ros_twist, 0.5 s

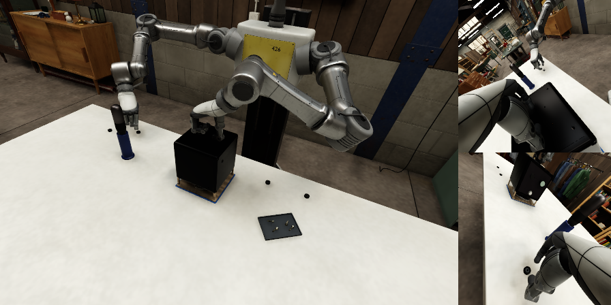R 488 -432 30, 0 0 -100, 71 71 0, 15, tips 16 29 122, 18 73 124, 7 47 80, -11 44 72. L 597 -13 191, -1 -1 -100, 0 100 -1, 18, tips 16 -27 122, 17 -76 123, 7 -47 80, -11 -43 71. Base. Camera 1117 276 599, -73 -30 -62, -43 90 7

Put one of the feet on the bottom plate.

right_twist: {linear: {x: 0.000, y: 0.000, z: 0.000}, angular: {x: 0.00, y: 0.00, z: 0.00}}
right_gripper: {position: 0.015}
right_thumb: {thumb_x: 0.000, thumb_y: 0.000, thumb_z: 0.000}
right_index: {index_x: 0.000, index_y: 0.000, index_z: 0.000}
right_middle: {middle_x: 0.000, middle_y: 0.000, middle_z: 0.000}
right_ring: {ring_x: 0.000, ring_y: 0.000, ring_z: 0.000}
left_twist: {linear: {x: 0.003, y: 0.001, z: 0.026}, angular: {x: 0.00, y: 0.00, z: 0.00}}
left_gripper: {position: 0.015}
left_thumb: {thumb_x: 0.000, thumb_y: -0.001, thumb_z: 0.001}
left_index: {index_x: 0.001, index_y: 0.004, index_z: 0.000}
left_middle: {middle_x: 0.000, middle_y: 0.000, middle_z: -0.002}
left_ring: {ring_x: 0.000, ring_y: 0.000, ring_z: 0.001}
cmd_vel: {linear: {x: 0.000, y: 0.000}, angular: {z: 0.000}}
